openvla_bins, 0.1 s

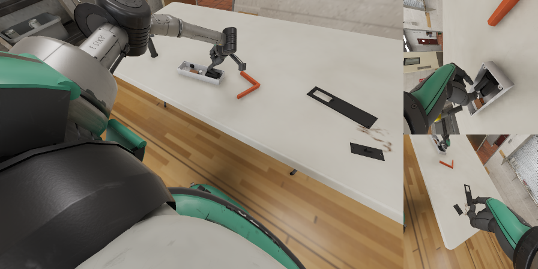R 544 83 100, 9 48 87, -9 -87 49, 0, tips 33 78 95, 29 110 121, 5 40 64, -10 38 58, -22 37 55. L 47 -345 683, -55 22 80, -46 72 -52, 9, tips 15 -30 125, 16 -64 125, 6 -43 74, -10 -40 65, -22 -39 59. Base. Head 35 54. Camera 492, -9 -48 -87

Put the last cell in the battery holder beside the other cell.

128 128 128 128 128 128 0 128 128 128 128 128 128 128 128 128 128 128 128 128 128 128 127 126 125 128 128 128 24 128 128 128 128 128 128 128 128 128 128 128 129 128 128 128 128 128 128 128 128
